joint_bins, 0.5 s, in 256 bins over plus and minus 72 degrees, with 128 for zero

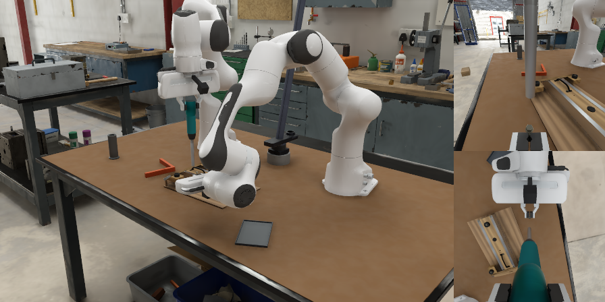R joints 36 19 6 88 -1 71 -33, 559 81 364, 1 4 -100, 97 -25 0, 34. L joints 25 40 -23 112 86 99 28, 570 119 134, -25 -96 -15, -97 26 0, 2. Camera 1456 1134 686, -67 -67 -33, -70 71 -1

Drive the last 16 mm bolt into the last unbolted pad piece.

128 128 128 128 128 128 128 1 131 126 130 129 129 125 128 17
